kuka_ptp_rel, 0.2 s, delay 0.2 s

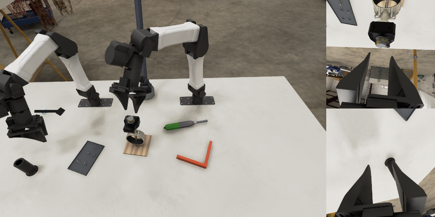R joints -25 0 106 55 86 40, 366 -397 117, 32 -7 -94, 85 45 26, 46. L joints 55 10 72 62 111 26, 328 -9 241, 60 -24 -76, 37 93 0, 42. Camera 752 130 717, -66 -3 -75, 0 100 -3

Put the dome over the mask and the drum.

R: PTP_REL {A1 -2.85, A2 -1.90, A3 2.91, A4 -0.72, A5 4.52, A6 2.53}
R: GRIP(45.2)
